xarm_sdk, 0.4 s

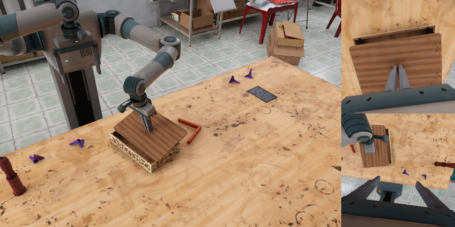R 513 -96 1133, 0 0 -100, 0 -100 0, 128. L 661 111 861, -5 22 -97, -98 -21 0, 7. Base. Camera 1503 -330 1684, -66 44 -62, 55 83 0
right.set_servo_cartesian([513.4, -96.2, 1132.5, 179.9, 0.2, -0.3])
right.set_gripper_position(850)
left.set_servo_cartesian([660.9, 110.5, 861.2, 179.9, 13.0, -77.7])
left.set_gripper_position(49)
base.move(0.0, 0.0, 0.0)

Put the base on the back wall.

right.set_servo_cartesian([513.2, -96.2, 1132.6, 179.9, 0.2, -0.2])
left.set_servo_cartesian([665.2, 86.3, 858.6, 180.0, 12.9, -77.8])
left.set_gripper_position(1)
